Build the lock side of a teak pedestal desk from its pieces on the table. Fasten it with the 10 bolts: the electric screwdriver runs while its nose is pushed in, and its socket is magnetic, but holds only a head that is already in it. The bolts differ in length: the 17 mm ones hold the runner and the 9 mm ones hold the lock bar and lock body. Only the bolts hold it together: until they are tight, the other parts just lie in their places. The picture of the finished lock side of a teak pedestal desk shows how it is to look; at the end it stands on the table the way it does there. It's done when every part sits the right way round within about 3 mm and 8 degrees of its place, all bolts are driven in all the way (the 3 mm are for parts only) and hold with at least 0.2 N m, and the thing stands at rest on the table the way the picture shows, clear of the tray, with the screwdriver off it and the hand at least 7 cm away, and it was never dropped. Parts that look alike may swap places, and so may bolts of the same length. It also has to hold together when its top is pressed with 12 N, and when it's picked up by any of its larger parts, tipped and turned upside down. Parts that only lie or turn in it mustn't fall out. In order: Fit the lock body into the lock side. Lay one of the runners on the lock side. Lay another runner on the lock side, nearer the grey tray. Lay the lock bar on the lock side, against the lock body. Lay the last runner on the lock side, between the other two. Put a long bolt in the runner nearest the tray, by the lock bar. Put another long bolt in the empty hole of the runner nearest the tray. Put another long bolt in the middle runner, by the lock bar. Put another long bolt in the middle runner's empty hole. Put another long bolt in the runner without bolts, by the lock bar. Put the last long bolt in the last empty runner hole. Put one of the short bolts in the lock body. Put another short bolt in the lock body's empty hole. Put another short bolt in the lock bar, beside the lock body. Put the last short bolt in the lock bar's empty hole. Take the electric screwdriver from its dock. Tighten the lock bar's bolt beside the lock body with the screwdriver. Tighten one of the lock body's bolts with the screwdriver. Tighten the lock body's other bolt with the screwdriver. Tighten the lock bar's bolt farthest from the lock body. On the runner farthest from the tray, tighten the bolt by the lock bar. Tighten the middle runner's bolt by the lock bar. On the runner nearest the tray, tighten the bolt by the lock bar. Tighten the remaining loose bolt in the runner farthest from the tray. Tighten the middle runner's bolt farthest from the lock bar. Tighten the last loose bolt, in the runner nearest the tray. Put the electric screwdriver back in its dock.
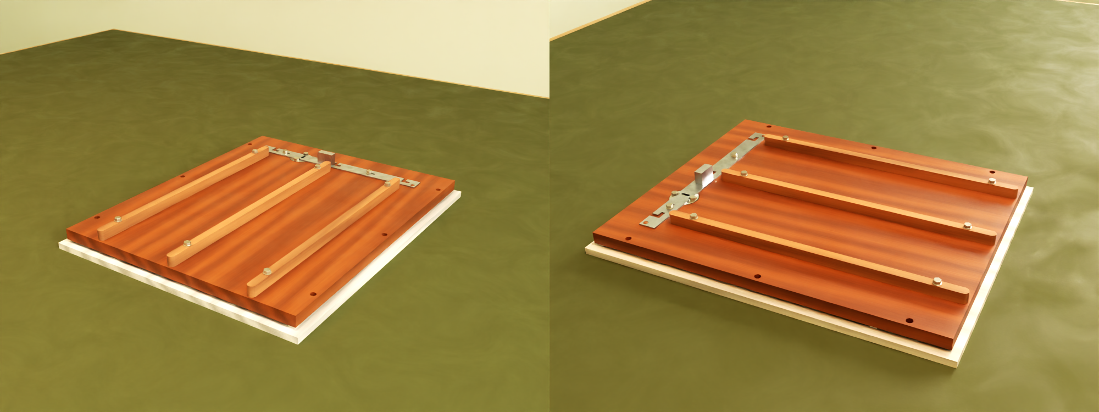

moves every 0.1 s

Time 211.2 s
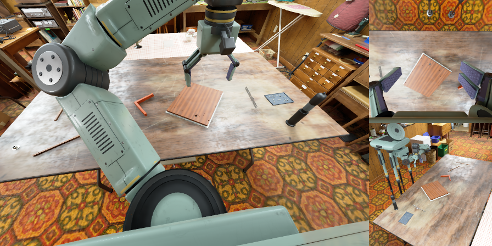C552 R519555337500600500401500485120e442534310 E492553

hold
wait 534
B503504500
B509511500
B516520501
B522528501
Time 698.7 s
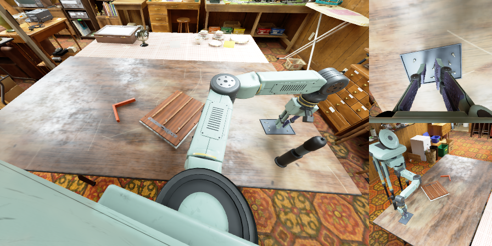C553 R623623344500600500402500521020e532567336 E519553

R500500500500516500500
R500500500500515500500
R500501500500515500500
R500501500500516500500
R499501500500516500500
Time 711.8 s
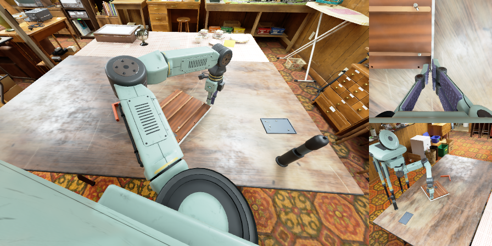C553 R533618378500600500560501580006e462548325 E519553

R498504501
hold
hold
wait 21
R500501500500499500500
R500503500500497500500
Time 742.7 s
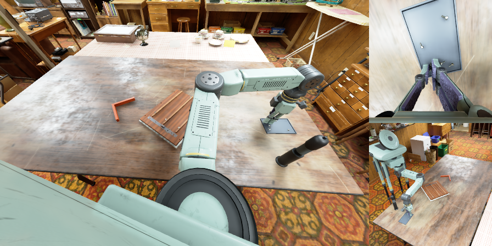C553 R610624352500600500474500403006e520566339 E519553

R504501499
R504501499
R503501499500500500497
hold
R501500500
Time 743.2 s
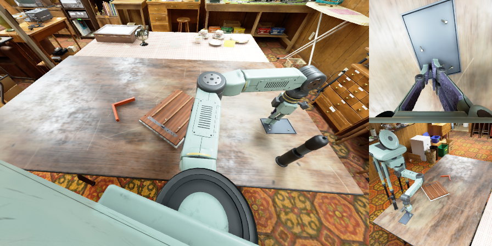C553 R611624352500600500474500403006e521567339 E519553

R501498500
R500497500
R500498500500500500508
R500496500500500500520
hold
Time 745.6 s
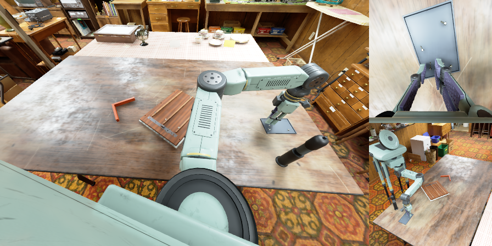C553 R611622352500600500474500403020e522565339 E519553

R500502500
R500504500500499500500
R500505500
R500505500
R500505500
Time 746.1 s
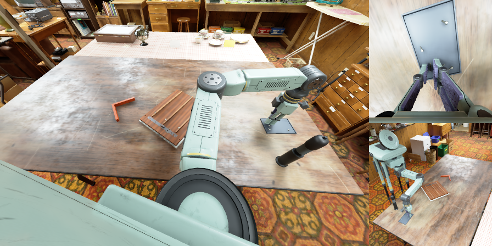C553 R611624352500600500475500403012e522566339 E519553

R500505500
hold
R500503500
R500502500
hold
R500501500
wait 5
Re499494499
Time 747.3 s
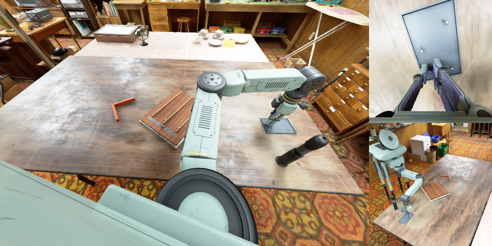C553 R611625352500600500475500403012e522567339 E519553

hold
hold
hold
hold
R500501500500500500494
hold
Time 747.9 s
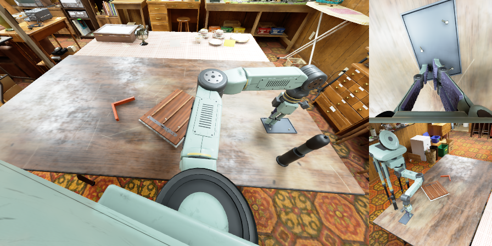C553 R611624352500600500475500403007e522564339 E519553

R500501500500500500497
R500501500500500500497
hold
hold
hold
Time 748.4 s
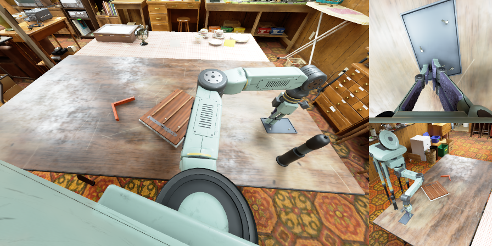C553 R611624352500600500475500403006e522564339 E519553

hold
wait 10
R500499501
R499496501
R497491501500498500500
R494487502500494500500
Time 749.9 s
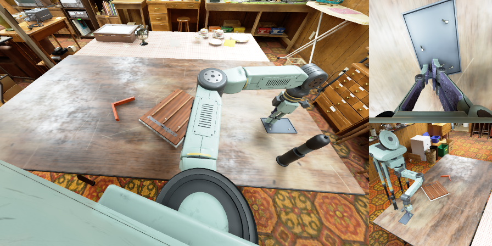C553 R611623352500600500475500403006e521563339 E519553

R487487505500487500500
R479491509500478500500
R474494512500472500500
R472496512499468500500
R472497512499468500500
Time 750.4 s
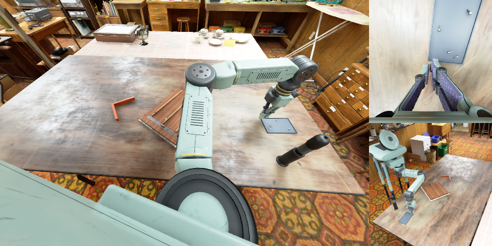C553 R601618356500600501511501401006e511560339 E519553

R471498512500468500500
R469498512500467500500
R469498512500466500500
R470497512500467501500
R470496512500467501500
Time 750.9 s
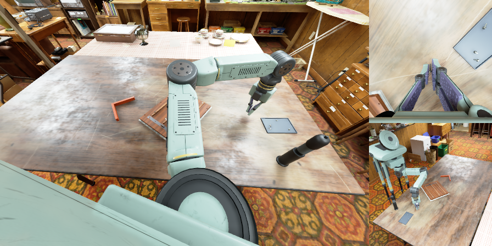C553 R585616362500600500566500425006e496557338 E519553

R470497511499467500500
R469498511500467500500
R468498511500467501500
R469497511500467501500
R470498511500468500500e476498494
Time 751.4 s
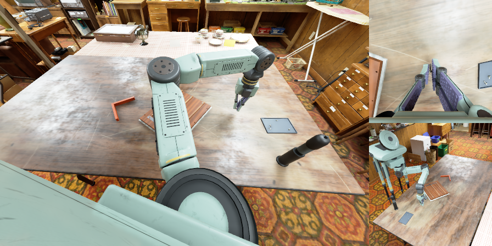C553 R567615368500600500598500481006e483553335 E519553

R469498511500467500500
R469498511500467500500
R470498510500467500500
R471497510500468500500
R470496510500468500500
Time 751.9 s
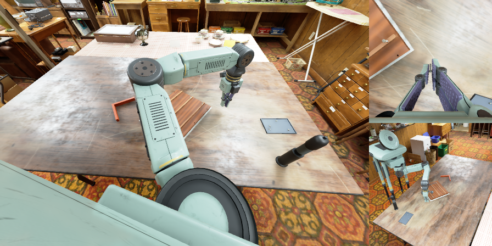C553 R551615374500600500591500541006e471552331 E519553

R470497509499468501500
R471499508499470500500
R475504507500476500500
R479510506500485500500
R485512504500492501500
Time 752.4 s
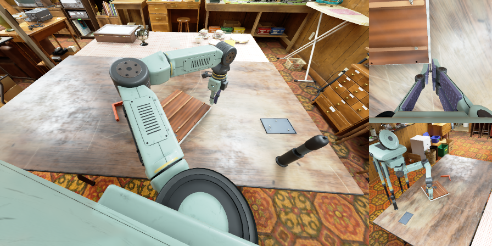C553 R536616378500600499563500578006e463550326 E519553

R490510503
R495506502
hold
hold
R500500500
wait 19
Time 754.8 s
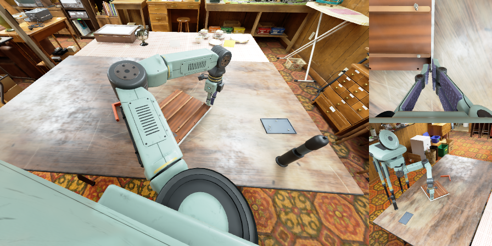C553 R533619378499600499560501580006e461551325 E519553

R500501500500499499500
R500503499500498499500
R500505499500497500500
R500505499
R500505499500499500500
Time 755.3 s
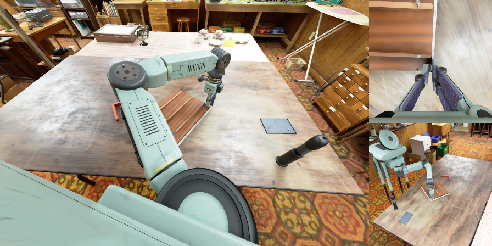C553 R534620378500600500558500582006e461552325 E519553

R500505500
R500504500
hold
hold
R500502500
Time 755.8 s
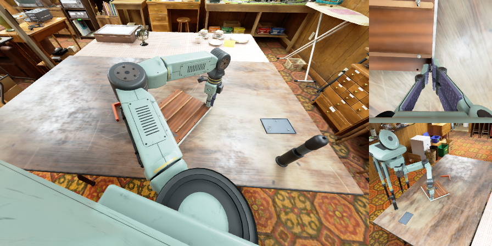C553 R534621378500600500558500582006e461552326 E519553

hold
hold
R500501500
hold
hold
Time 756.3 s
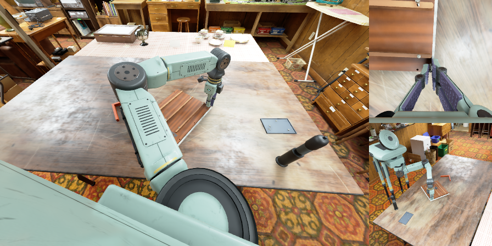C553 R534621378500600500558500582006e461552325 E519553

hold
hold
Re502490498
hold
hold
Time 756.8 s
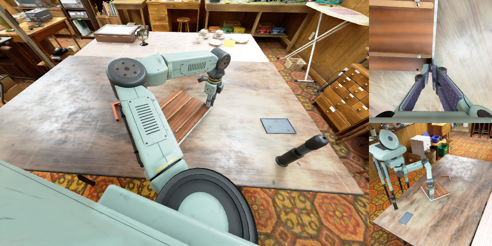C553 R534621378500600500557500582006e461550325 E519553

hold
R500501500500500500506
hold
hold
hold
R499501500501500501500
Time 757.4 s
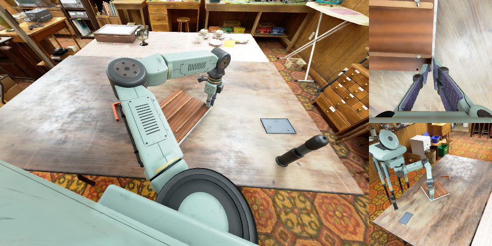C553 R534621378500600500557500582012e462549325 E519553

R500500500503500504500
R500499500505500507500
R500498500507500511500
R501498499509500513500e515493505
R503498498510501514500e517497507
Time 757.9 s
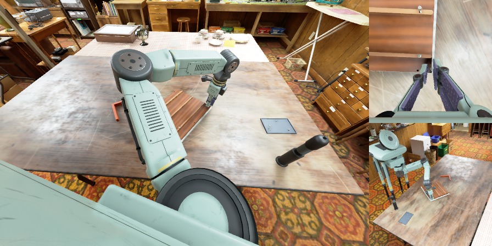C553 R534620378485598510558501582012e466545326 E519553

R503499498511501515500e519497507
R502499499511500515500e520499508
R502500498511500514500e520502509
R502500498510501514500
R502501498510501515500
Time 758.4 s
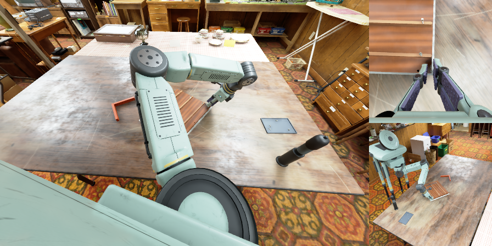C553 R535619377461587528558500581012e477544330 E519553

R502500499510500515500
R502500499511500514500
R502500498511501514500
R502501498511501514500
R502501499510500514500
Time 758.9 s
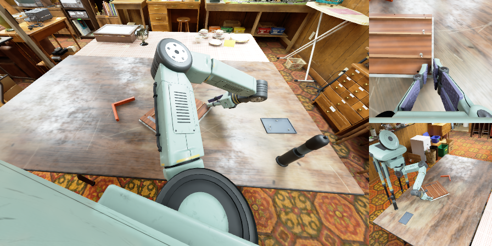C553 R536620376440567544559500581012e492542333 E519553

R502501499511500515500
R502501499511501515500e534501503
R503501498511501514500
R502500499511500514500
R501502499510500513500
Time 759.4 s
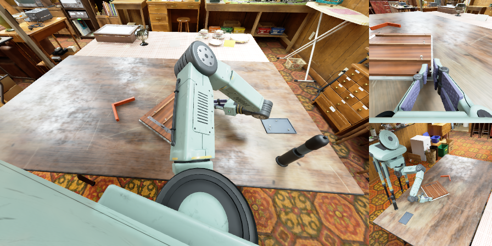C553 R537620376426539555560500580012e509545336 E519553

R501502499507500510500e523506500
R501501499505501507500
R501499500503501504500
hold
hold
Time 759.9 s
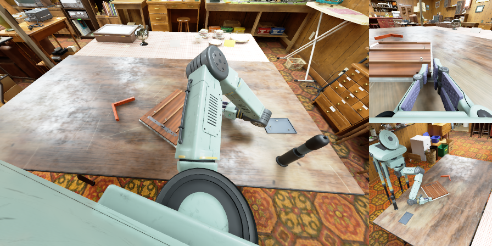C553 R537620375423526558560500580012e516546336 E519553

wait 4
R500501499
R500502499
R500503500
R500503500
R500503500
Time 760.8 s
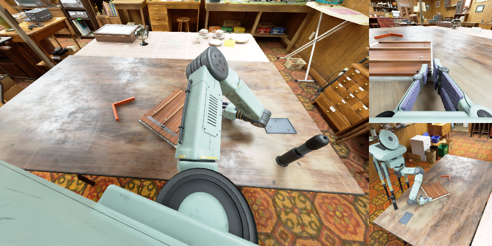C553 R537621375423526558560500580012e516547336 E519553

hold
hold
hold
R500502500
hold
